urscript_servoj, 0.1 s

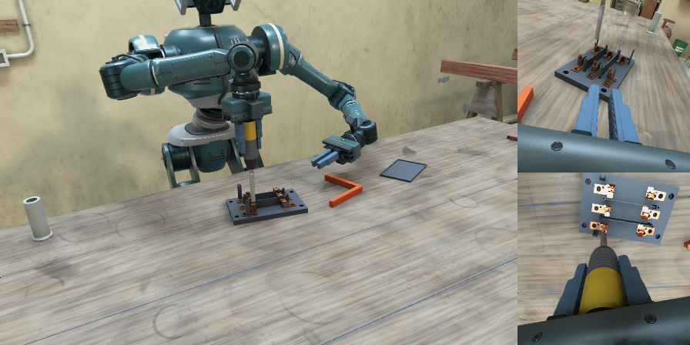R joints 93 22 -84 80 -89 98 -131, 514 -80 203, -1 0 -100, -18 98 0, 35. L joints 19 52 -34 94 -48 55 -89, 443 160 79, 17 -96 -22, -98 -17 0, 13. Torso joints 339. Base. Camera 1364 -434 529, -84 37 -40, 43 90 -6
servoj([1.6165, 0.3757, -1.4574, 1.4025, -1.5460, 1.7078, -2.2878]) # right
rq_move(175) # right
servoj([0.3246, 0.9019, -0.5940, 1.6435, -0.8448, 0.9673, -1.5478]) # left
rq_move(225) # left
set_torso([0.339])
set_base([0.000, 0.000, 0.0000])

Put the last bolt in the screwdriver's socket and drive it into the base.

servoj([1.6041, 0.3737, -1.4649, 1.3971, -1.5570, 1.6939, -2.2930]) # right
rq_move(208) # right
